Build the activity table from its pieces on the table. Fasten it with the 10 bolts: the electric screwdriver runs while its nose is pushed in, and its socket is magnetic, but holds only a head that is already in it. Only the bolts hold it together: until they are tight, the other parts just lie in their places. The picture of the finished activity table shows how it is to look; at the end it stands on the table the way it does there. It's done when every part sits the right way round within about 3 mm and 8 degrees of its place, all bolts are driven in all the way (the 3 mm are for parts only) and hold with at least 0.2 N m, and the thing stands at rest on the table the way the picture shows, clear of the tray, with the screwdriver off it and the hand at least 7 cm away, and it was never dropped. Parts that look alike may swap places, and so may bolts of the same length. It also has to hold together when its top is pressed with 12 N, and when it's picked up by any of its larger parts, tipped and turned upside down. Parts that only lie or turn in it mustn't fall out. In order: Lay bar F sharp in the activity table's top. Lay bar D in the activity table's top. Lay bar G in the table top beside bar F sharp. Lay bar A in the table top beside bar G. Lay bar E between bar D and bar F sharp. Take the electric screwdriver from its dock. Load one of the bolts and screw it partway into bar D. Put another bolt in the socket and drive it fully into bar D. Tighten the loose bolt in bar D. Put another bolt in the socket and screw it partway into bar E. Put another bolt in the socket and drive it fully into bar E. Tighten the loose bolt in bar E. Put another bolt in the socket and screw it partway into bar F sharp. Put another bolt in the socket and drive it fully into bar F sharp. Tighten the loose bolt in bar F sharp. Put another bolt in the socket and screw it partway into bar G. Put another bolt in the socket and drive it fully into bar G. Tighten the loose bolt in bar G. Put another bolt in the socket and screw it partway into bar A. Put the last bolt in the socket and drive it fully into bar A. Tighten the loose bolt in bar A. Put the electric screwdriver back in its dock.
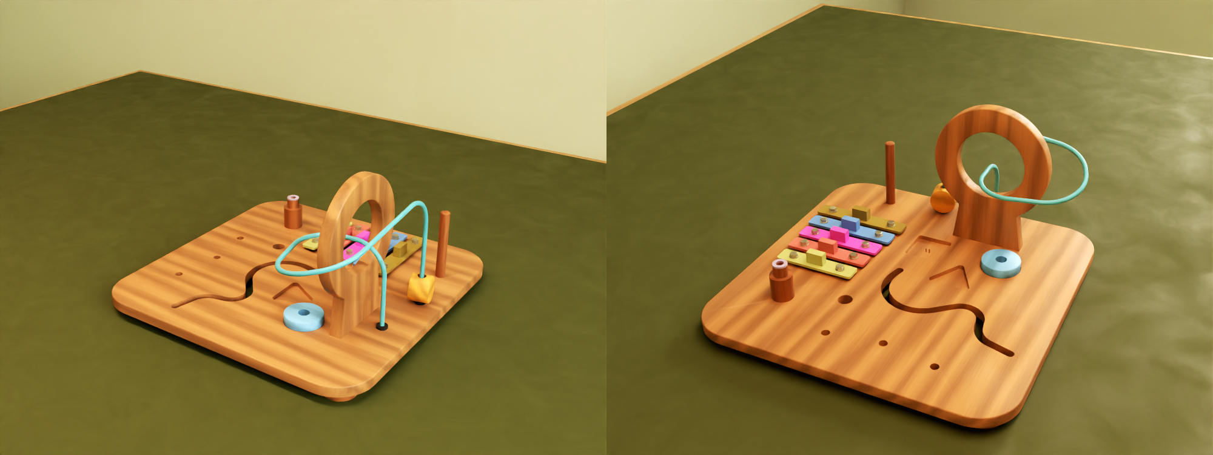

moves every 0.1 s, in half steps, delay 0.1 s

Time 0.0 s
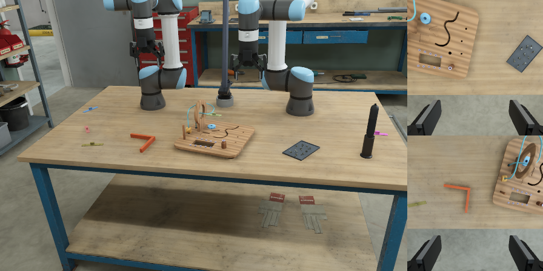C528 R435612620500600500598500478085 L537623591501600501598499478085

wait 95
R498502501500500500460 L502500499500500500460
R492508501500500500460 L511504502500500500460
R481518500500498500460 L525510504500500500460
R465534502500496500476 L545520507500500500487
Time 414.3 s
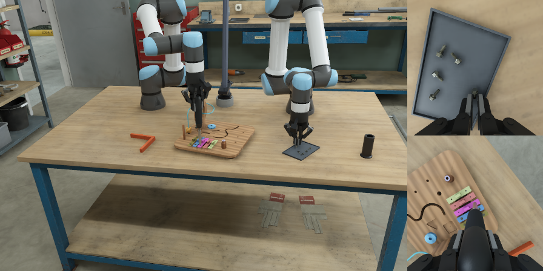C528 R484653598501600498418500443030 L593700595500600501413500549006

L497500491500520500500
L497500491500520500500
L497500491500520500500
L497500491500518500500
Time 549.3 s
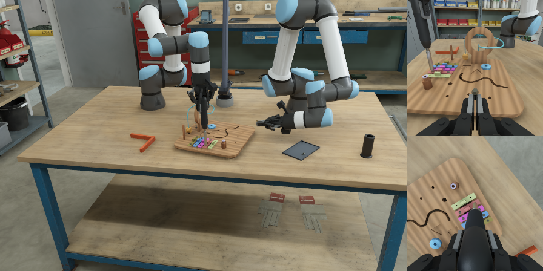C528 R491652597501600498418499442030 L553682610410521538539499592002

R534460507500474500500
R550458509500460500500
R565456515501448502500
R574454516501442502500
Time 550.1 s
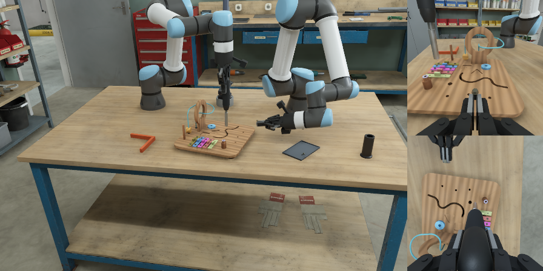C528 R516634602500600499475499403030 L553682610410522538539499592002

R581466519499438498500
R581470519499438498500
R577478519502438499500
R570488517502442499500
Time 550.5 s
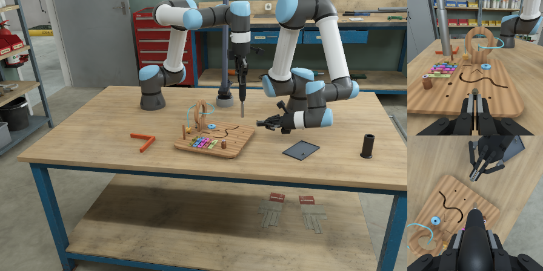C528 R534627607501600500523499403030 L553682610410522538539499592002

R561498516499450498500
R552506513499460498500
R539514509501470497500
R524518506502482499500
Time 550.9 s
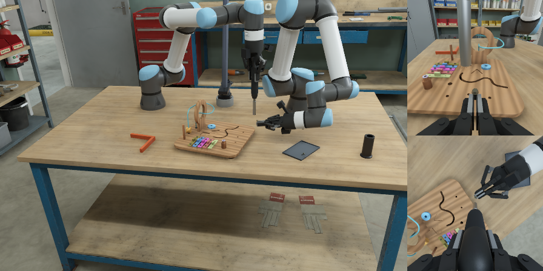C528 R547627610501600500555500417030 L553682610410522538539499592002

R514516503500490500500
R505512502
R503508501499498498500
R500504500
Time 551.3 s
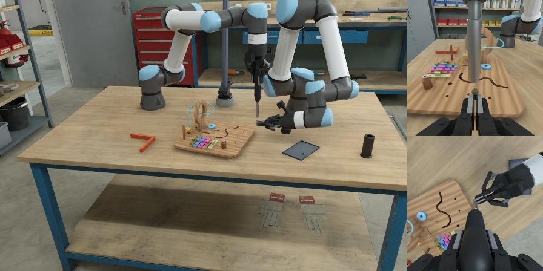C528 R549631610501600501561500421030 L553682610410521538539499592002

hold
hold
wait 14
R500502500
R499508503
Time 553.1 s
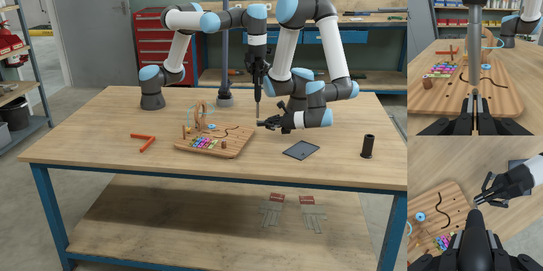C528 R549632610502600501561499421030 L553682610410521538539499592002

R499512503
R498510501 L500498500
R500508500
R500504500
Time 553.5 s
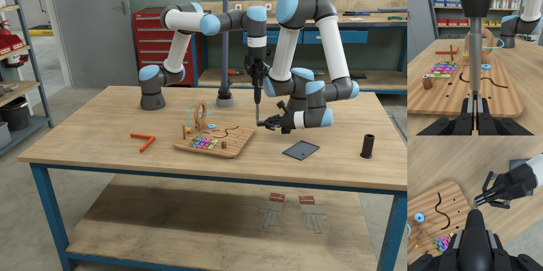C528 R549634611502600501561499421030 L553681610410521538539499592002

R500504500
hold
hold
L500498500501500502500
hold
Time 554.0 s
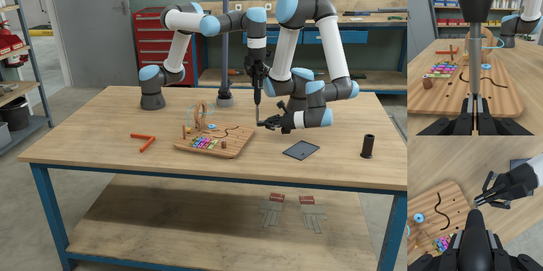C528 R549635611502600501561499421030 L553681610410522538539499592002

hold
hold
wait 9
R503502501
R503500501
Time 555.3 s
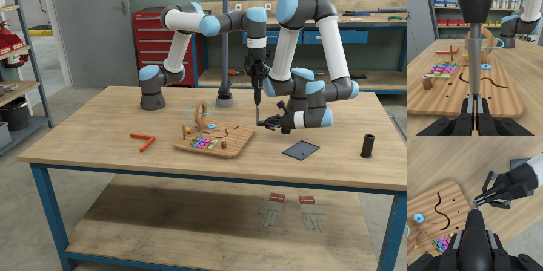C528 R549635611502600501561499421030 L553681610410521538539499592002

R503500501
hold
hold
R500502500500508500500
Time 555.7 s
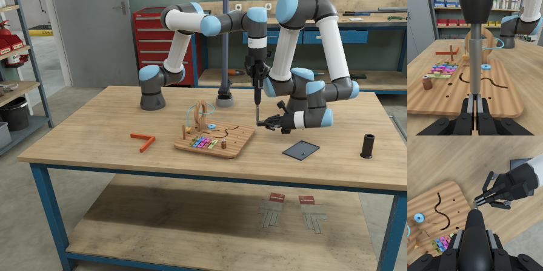C528 R549635611501600501561500421030 L553681610410521538539499592002

R497502499500522500500
R497502499500534500500
R497500499500540500500
R500502500500540500500
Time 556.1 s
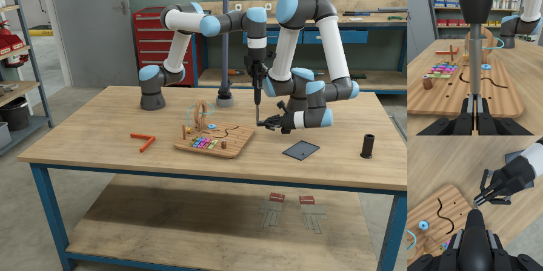C528 R549635611502600501545500411030 L553681610410521538539499592002

R500502500500538500500
R500502500500538500500
R500500500500540500500
R500500500500540500500
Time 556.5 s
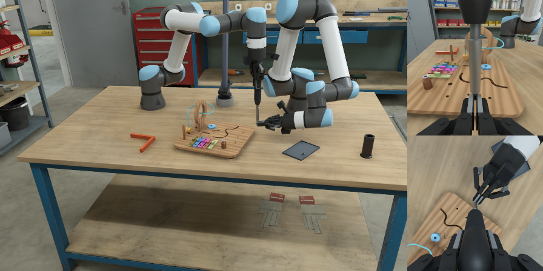C528 R549635611502600501513501401030 L553681610410521538539499592002

R500502500500538500500
R500500500500538500500
R500498500500538500500
R501498502498538501500
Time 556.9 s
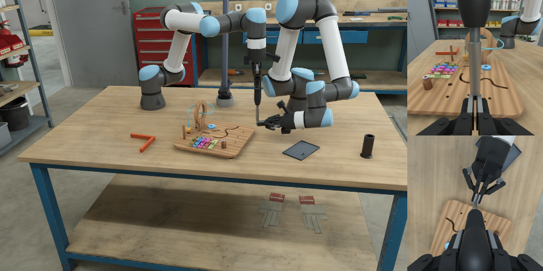C528 R549635611502600501488501401030 L553681610410521538539499592002

R501498502500540500500
R500496500501538502500
R500498500500538500500
R500498500500532500500
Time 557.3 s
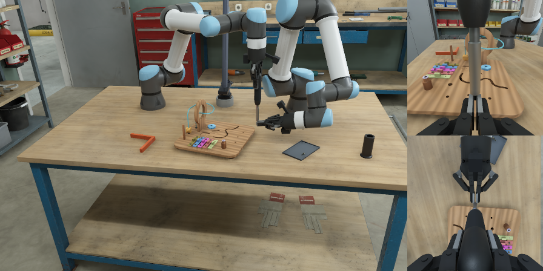C528 R549635611502600501459502409030 L553681610410521538539499592002

R500500500
R500500500498500501500
R500502500498490501500
R499502498500488500500
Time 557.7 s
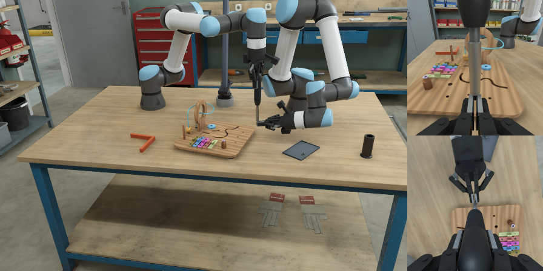C528 R549635611502600501451501413030 L553681610410521538539499592003

R499502498500492500500
hold
hold
hold
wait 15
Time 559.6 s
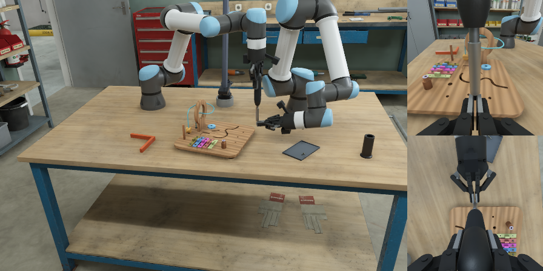C528 R549636611502600501456502410030 L553681610410521538539499592003

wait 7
L500498500500500500514
L500500500500500500506
hold
hold
hold
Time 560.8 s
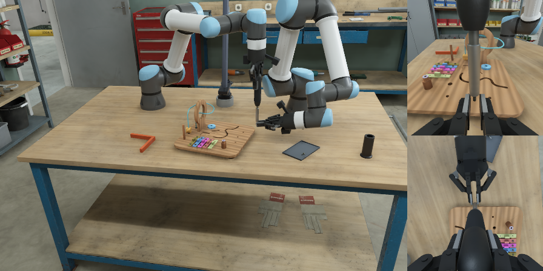C528 R549636611502600501456502410030 L553681610410521538539499592012

hold
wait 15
R500496500 L502500499
R500486500 L511500496
R498476501 L522500490
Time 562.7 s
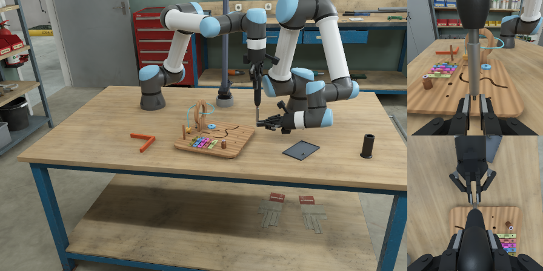C528 R549636611502600501456502410030 L553681610410521538539499592012

R490468497500504500500 L532500484491502499500
R478468493500508500500 L539502478480506497500
R457474486500514500500 L537506474463510492500
R433482480498522501500 L530510472448516491500
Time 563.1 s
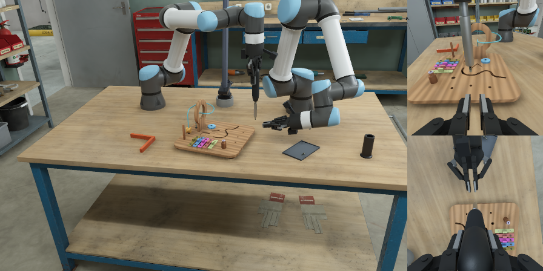C528 R544629610502600500450501413030 L562682605412529537542512590012

R412494474498526501500 L526510472443520489500
R402504471500528500500 L526510472440524488496
R402524471500526500500 L526512472440526486500
R407540472499524503500 L526512472441530485500
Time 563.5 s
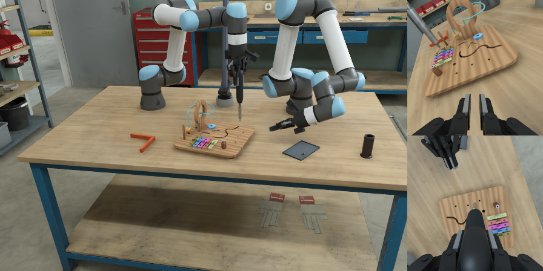C528 R524631604502600500434501425030 L568685599421552534558544568007

R411548473499524503500 L526510472445532484500
R415546471498522501500 L526510472448534485500
R422542473498520501500 L527510473450538484500
R434538477499516503500 L527510473451542482500
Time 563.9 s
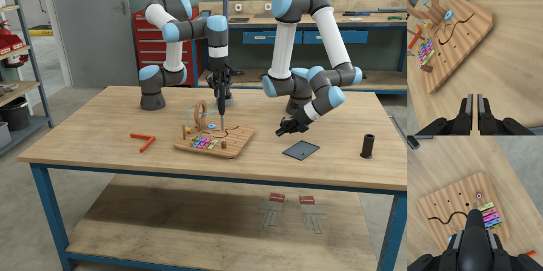C528 R507640598502600499424500435030 L573687594434569529575557535006

R453532483501512502500 L526510472453544481500
R467526486500508500500 L528510471455546480500
R480518492498506501500 L528510471458548479500
R488516496 L528510471461548476500
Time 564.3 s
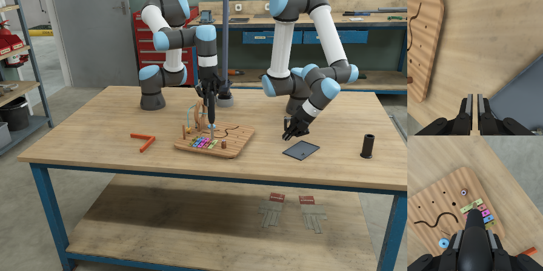C528 R497647595501600498418500442030 L579689587453585521586550489006

R493514498 L526510472463550475500
R496512499 L527510473468552476500
R497506499 L527510473472554474500
L528510473475554473500
